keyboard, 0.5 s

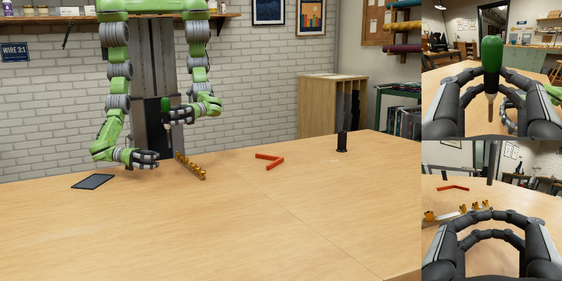R -221 416 1338, 95 12 -30, -29 -14 -95, 0, tips 19 -6 130, 18 7 130, -18 6 130, -18 -6 130. L -171 245 1338, -66 0 -75, -75 0 66, 22, tips 19 18 145, 18 -20 145, -18 -20 146, -18 18 146. Base. Camera 1242, -1 25 97, 100 5 0

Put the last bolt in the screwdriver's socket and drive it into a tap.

R> d43 r8 s2 i5 e1 l8 L> x14
